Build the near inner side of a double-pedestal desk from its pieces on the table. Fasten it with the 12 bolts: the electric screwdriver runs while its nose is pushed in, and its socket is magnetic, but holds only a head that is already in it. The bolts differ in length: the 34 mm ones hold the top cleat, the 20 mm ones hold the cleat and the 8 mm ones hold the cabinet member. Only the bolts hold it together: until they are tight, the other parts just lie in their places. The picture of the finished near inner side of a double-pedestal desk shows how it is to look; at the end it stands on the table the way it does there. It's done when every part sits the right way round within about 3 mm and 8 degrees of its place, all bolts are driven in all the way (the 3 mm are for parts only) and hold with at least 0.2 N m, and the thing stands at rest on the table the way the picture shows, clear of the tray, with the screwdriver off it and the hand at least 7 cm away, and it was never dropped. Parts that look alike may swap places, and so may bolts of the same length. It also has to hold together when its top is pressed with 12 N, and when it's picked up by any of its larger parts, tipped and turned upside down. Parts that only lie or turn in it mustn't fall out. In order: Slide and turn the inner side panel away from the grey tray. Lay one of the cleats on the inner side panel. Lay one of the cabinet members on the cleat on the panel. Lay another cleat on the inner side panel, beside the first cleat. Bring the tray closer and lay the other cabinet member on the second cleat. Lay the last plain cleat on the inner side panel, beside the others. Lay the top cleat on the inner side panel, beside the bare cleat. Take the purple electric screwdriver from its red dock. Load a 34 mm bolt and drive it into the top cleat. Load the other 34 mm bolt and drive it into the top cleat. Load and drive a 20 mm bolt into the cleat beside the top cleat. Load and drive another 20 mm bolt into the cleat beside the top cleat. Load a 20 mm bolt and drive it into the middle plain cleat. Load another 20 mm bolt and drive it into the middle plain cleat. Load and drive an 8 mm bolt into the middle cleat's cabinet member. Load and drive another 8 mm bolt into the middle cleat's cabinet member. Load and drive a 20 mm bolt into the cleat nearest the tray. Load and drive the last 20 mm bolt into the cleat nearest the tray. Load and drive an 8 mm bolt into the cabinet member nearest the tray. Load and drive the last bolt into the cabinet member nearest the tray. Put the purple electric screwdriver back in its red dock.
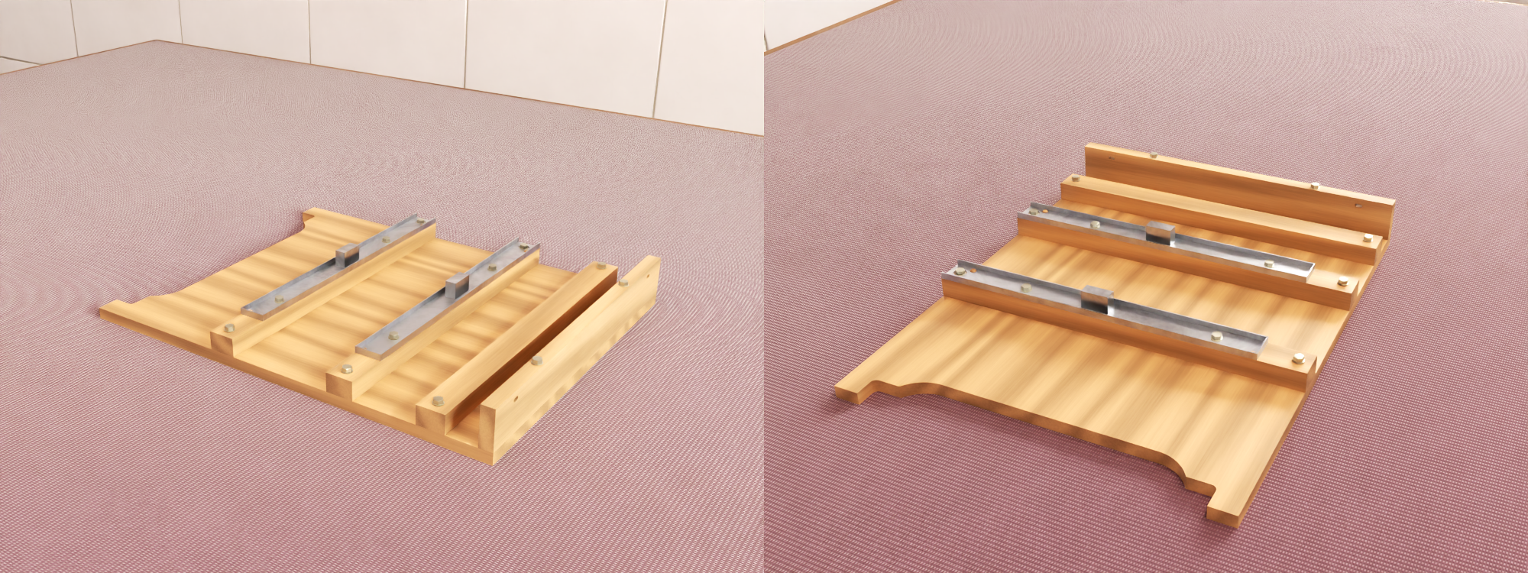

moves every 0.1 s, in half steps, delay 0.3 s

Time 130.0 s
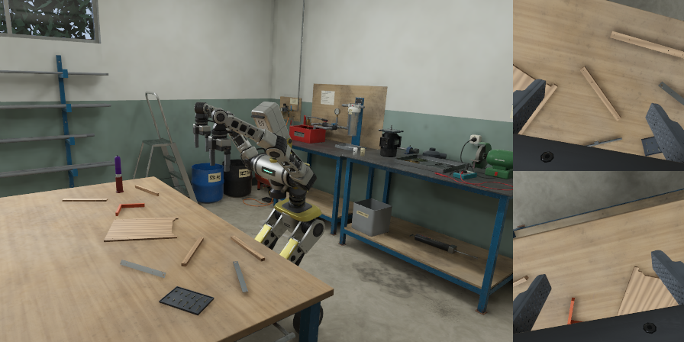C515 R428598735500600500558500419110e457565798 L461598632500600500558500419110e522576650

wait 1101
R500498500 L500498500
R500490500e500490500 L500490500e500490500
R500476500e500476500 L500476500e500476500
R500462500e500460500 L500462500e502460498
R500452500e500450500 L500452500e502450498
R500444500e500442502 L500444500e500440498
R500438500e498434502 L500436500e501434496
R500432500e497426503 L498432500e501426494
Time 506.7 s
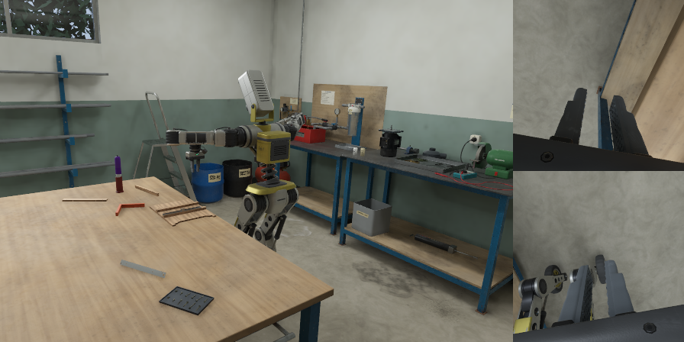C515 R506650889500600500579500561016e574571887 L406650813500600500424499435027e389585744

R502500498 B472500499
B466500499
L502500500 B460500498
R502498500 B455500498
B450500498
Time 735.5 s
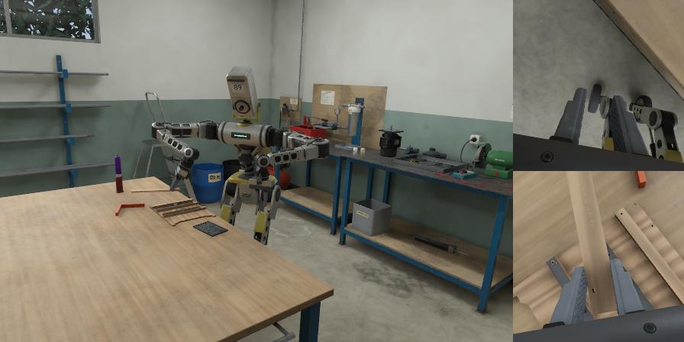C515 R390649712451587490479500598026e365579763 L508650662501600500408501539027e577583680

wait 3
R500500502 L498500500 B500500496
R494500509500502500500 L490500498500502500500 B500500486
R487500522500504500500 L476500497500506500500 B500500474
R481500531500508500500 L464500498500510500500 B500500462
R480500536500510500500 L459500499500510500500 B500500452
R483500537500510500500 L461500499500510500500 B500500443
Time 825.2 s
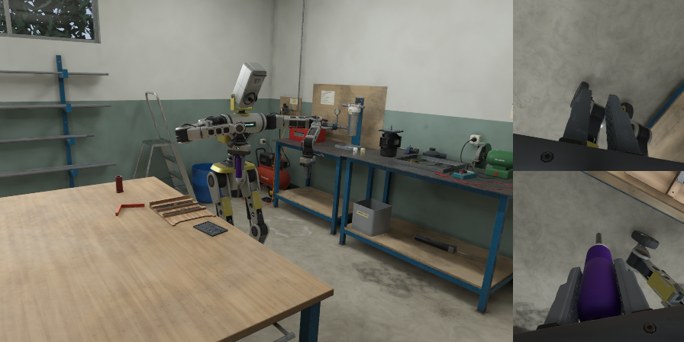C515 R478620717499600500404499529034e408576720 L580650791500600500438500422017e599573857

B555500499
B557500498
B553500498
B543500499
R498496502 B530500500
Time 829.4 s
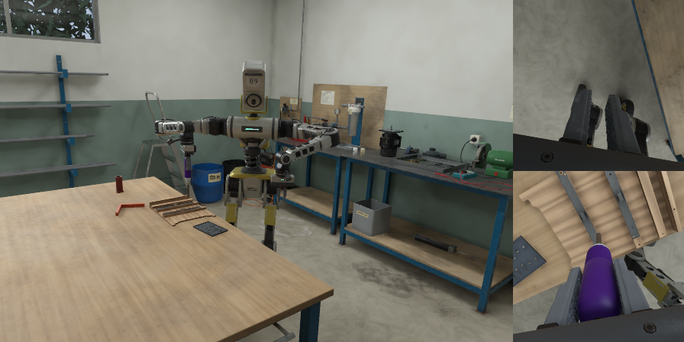C515 R407620717500600501468499595034e367575776 L526650676500600501400500506017e589574703

R503498497 L504500501 B510500418
R503498495500498500500 L506500499 B510499420
R503498495 L506500499 B510499422
R501498494500498500500 L506500499500498500500 B509499425
R502498490 L510500500500496502500 B508500429
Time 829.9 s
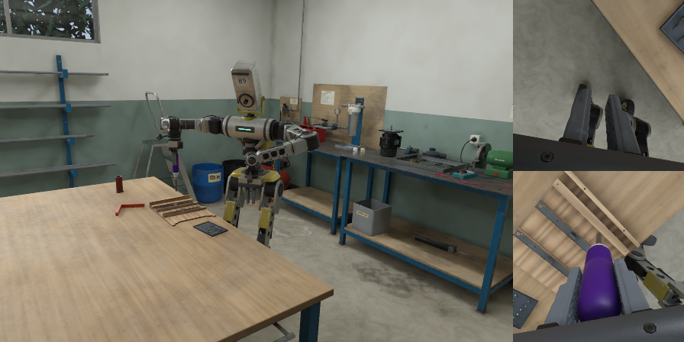C515 R388620743500600501499499600034e367575811 L488650668501600501407500537017e557574674

R503496486500496500500 L515500499500496502500 B508500434
R505496485 L517500498500496500500 B508500438
R504498484500496500500 L515500495500496500500 B507499443
R502498484500496500500 L515500495500496500500 B506499449
R502498482500494500500 L519500496500496500500 B505500455
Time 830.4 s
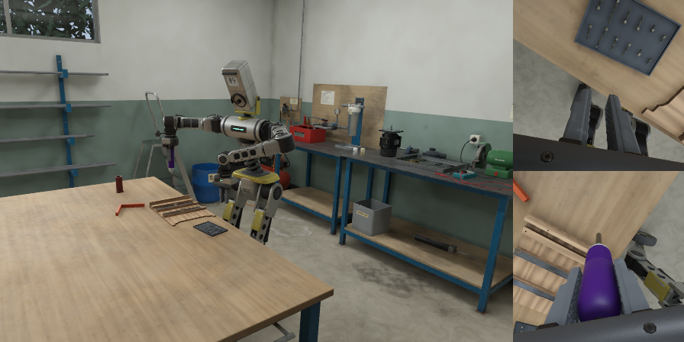C515 R379620765501600501522499597034e375576836 L459650669500600500418500557017e527574658

R503498478500494502500 L522500493500494500500 B505500461
R503498476500494500500 L521500490500494500500 B504500467
R501498478500494500500 L521500490500494500500 B503500473
R501498478500494500500 L523500491500494500500 B502500480
R501496476500494500500 L525500489500494500500 B502500487
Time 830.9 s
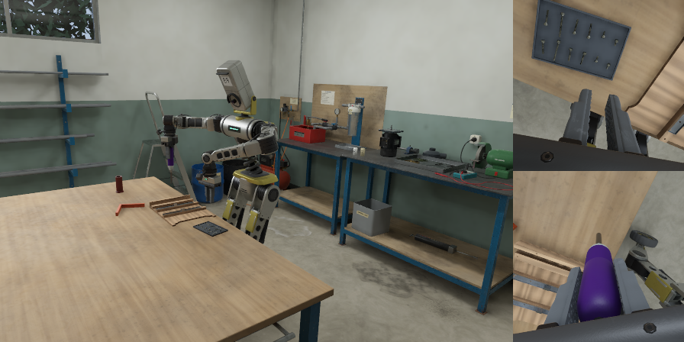C515 R375620777500600501533499594034e381576848 L444650672500600500425500566017e510574652

R500498473500494500500 L523500489500494500500
R499498475500494500500 L523500491500494500500
R500498480 L520500492500494500500
R501496488500496502500 L513500495
R501498494
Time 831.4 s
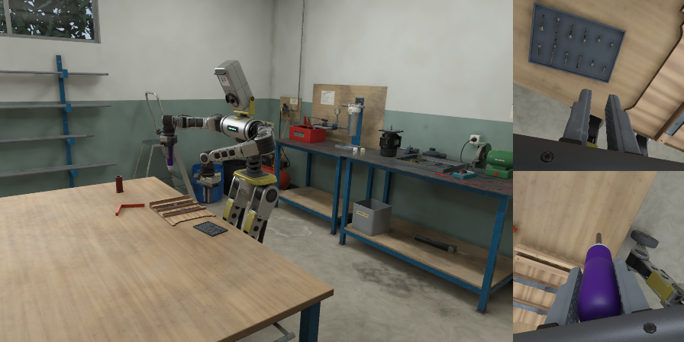C515 R375620775501600501532499595034e380577845 L445650671500600500424500565017e511574650

hold
L502500500
hold
hold
hold
hold
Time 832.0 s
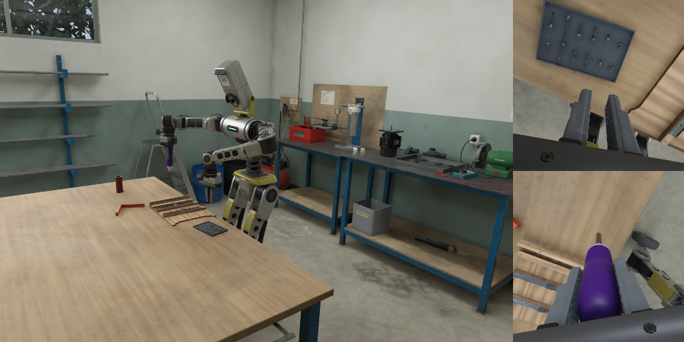C515 R375620773500600501530499595034e379577844 L447650670500600500423500564017e513574650

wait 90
L502502498
L505508495500502500500
L510516490500504500503
L517528481500508500500
L522542474500510500495
L528556467500512500500
L533564464500514500500
L533564464500514500500
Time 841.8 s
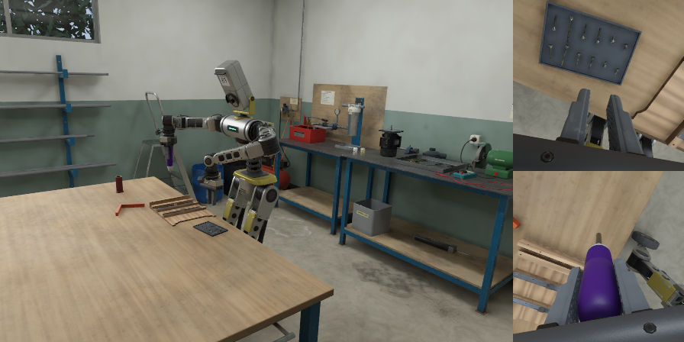C515 R375620773500600501530500595034e379577844 L450654667500600500426500567019e516576650

L527558469500512502500
L520548476500510502500
L516536483500506500503
L508522492500504500500
L502514498500502500497
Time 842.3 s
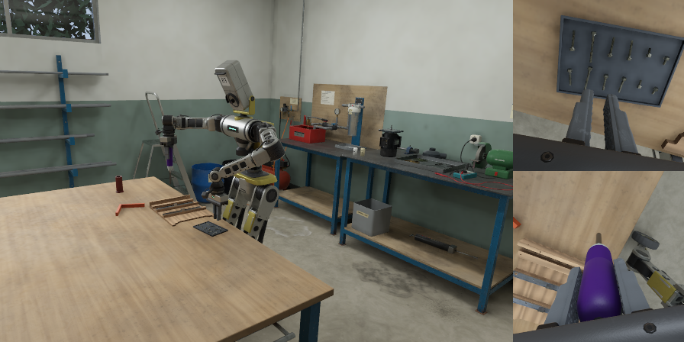C515 R375620773500600501530500595034e379577844 L457670658500600501434500575013e520581651

hold
hold
hold
hold
hold
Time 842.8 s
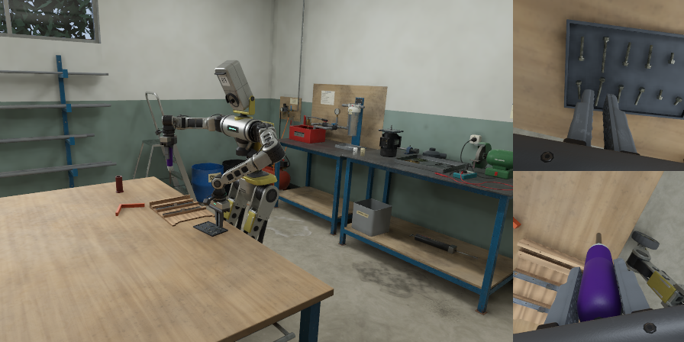C515 R375620773500600501530499595034e379577844 L459675657500600501436500577012e520582651

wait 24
L500502500
L498506498498498500500
L497508497
L497510497
L499512496
L499510496500498500500
L498508498
